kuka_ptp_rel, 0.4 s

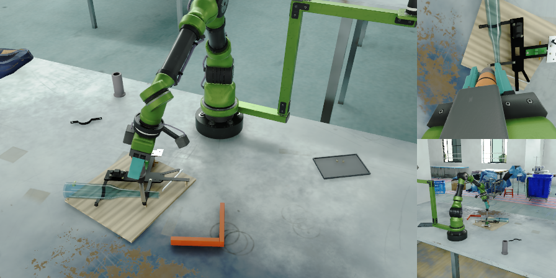R joints -16 25 -15 95 -31 64 59, 462 -34 154, 12 -29 -95, -92 -39 0, 35. Camera 1054 430 787, -73 -33 -60, -41 91 0

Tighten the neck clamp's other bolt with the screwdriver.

PTP_REL {A1 0.00, A2 -0.69, A3 -0.11, A4 -0.66, A5 -0.40, A6 1.52, A7 -0.96}
GRIP(25.2)
